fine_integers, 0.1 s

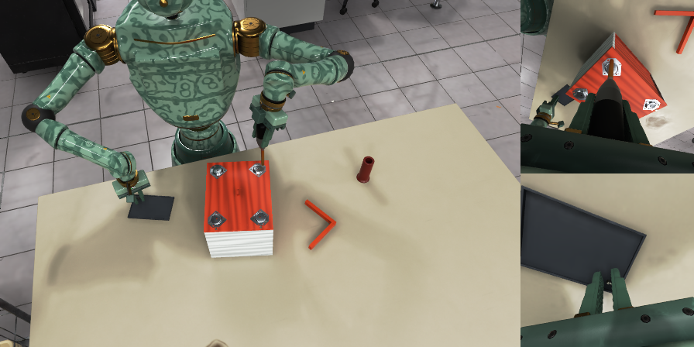R 429 -196 16, 0 0 -100, 42 -91 0, 13. L 451 245 333, 15 -26 -96, 87 50 0, 36. Base. Camera 1204 206 1219, -58 3 -82, 7 100 -2
42939,-19580,1573,30636,6806,5,1323,45085,24547,33289,14379,24888,-2213,3579,0,0,0

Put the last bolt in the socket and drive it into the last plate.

42892,-19596,1498,30634,6802,-4,1323,45041,24557,32970,14377,24853,-2237,2622,-4,-18,-5
